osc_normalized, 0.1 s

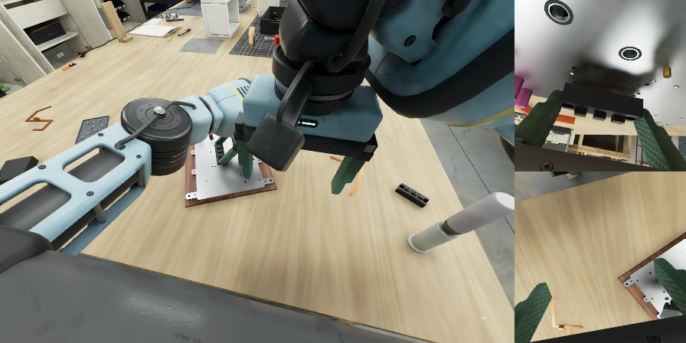R 366 3 284, 1 0 -100, 0 100 0, 110. L 600 218 47, -31 65 -70, -90 -43 0, 76. Base. Head 12 52. Camera 205 16 492, 60 13 -79, 21 -98 0

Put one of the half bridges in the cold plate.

[0.000, 0.000, 0.000, 0.000, 0.000, 0.000, -1.00, 0.000, 0.000, 0.000, 0.000, 0.000, 0.000, -0.23, 0.000, 0.000, 0.000, 0.000, 0.000]
